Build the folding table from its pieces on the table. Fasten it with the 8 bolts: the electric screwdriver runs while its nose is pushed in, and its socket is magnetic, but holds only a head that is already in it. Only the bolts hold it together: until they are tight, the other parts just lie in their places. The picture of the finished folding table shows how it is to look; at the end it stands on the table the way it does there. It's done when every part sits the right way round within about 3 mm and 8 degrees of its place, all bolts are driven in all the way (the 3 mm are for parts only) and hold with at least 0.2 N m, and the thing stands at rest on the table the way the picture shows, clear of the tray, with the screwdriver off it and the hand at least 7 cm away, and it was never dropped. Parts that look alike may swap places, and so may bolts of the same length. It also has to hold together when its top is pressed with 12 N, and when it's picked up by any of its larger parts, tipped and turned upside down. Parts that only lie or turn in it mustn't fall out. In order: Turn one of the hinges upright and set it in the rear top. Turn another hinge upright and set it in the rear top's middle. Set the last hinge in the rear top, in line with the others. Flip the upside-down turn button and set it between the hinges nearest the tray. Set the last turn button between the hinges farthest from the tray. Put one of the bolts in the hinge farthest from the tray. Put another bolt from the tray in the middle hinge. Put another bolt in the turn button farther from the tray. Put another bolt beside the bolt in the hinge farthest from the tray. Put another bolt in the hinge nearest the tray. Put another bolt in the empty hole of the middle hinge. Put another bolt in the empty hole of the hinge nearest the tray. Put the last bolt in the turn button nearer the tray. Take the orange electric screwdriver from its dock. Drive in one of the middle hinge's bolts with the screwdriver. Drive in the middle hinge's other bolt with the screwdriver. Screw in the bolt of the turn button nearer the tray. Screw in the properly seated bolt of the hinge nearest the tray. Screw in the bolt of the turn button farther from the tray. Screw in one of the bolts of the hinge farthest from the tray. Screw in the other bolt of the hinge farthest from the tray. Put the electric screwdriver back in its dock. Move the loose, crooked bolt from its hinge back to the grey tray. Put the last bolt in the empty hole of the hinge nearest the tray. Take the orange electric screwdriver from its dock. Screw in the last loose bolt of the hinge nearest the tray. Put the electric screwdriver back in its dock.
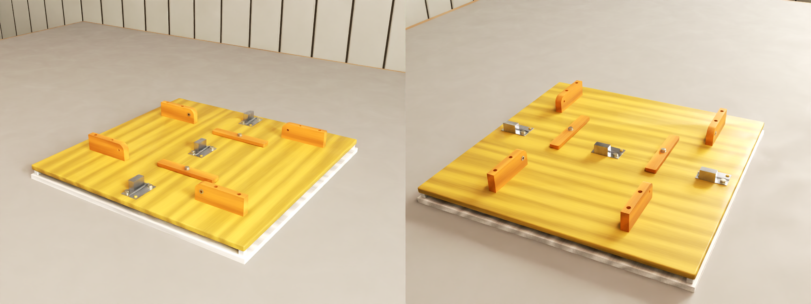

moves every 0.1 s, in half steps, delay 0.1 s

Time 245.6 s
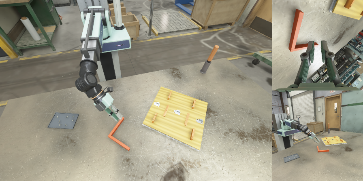C551 R471645321556574463578437492015e437599368

R390508502538560452500
R388508503540558451500
R388508503540556451500
R388508503541554450500
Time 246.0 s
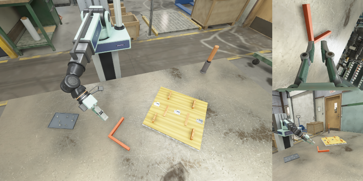C551 R453646322563566459550426455015e419603371

R388512503543552448500
R388514501545550447500
R387514502545550447500
R387516502546548446500
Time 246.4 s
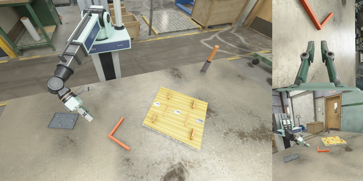C551 R435648322568558455511431428015e402609373

R387516502546546446500
R390520502548542445500
R390522502547542444500
R390526502547540444500
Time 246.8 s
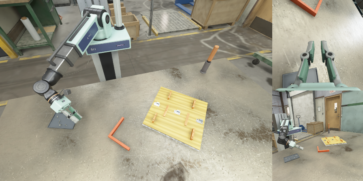C551 R417651323573548452473455415015e385616374

R392528503548536445500
R406534501544530450500
R422538501538524459500
R446540501526518471500
